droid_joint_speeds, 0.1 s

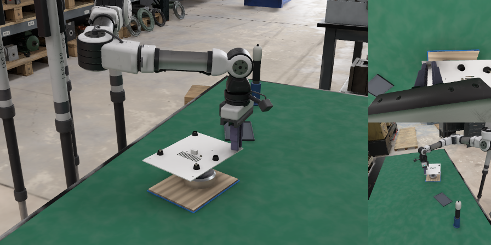R joints 67 84 -94 94 -96 86 28, 749 -183 114, 1 0 -100, -2 -100 -1, 12. Torso joints 679. Base. Camera 1153 -1236 670, -43 81 -40, 88 47 -1

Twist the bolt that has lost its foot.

[0.02, -0.21, 0.11, 0.01, -0.20, 0.14, 2.03, 0.89, 0.037, 0.000, 0.000, 0.00]
